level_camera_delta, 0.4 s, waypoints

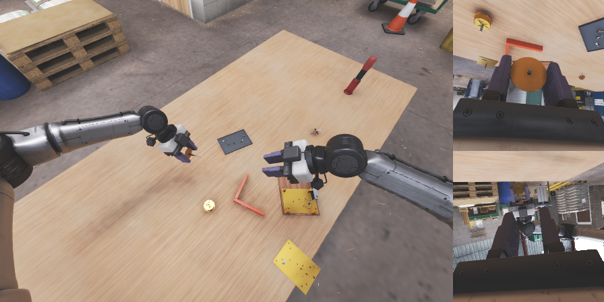R 118 440 209, -78 61 15, -20 -1 -98, 30. L -137 554 311, 48 86 -18, 36 0 93, 44. Base. Head 8 60. Camera 732, 0 87 50, 100 0 0

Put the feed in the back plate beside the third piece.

R489500501503493507500 L605462442491484469493 B500500500
